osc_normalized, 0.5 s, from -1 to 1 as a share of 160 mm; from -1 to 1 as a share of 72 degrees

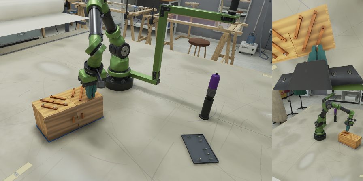R 346 99 898, -10 -26 -96, -93 36 0, 6. Camera 879 607 1348, -75 -42 -51, -52 85 6

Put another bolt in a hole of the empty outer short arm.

[-0.004, -0.005, -0.018, 0.000, 0.000, 0.000, 1.00]
